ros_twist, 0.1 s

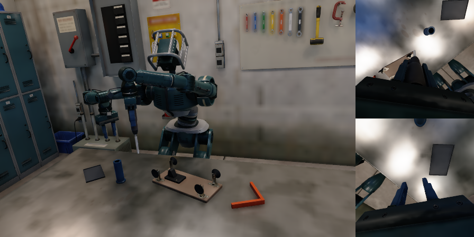R 432 -230 181, 0 0 -100, 87 -49 0, 40. L 574 19 317, 2 -3 -100, -86 -51 0, 35. Base. Camera 1492 616 677, -87 -37 -32, -35 93 -10

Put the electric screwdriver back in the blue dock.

right_twist: {linear: {x: 0.000, y: 0.000, z: 0.000}, angular: {x: 0.00, y: 0.00, z: 0.00}}
right_gripper: {position: 0.040}
left_twist: {linear: {x: 0.000, y: 0.000, z: 0.000}, angular: {x: 0.00, y: 0.00, z: 0.00}}
left_gripper: {position: 0.000}
cmd_vel: {linear: {x: 0.001, y: -0.158}, angular: {z: -0.01}}
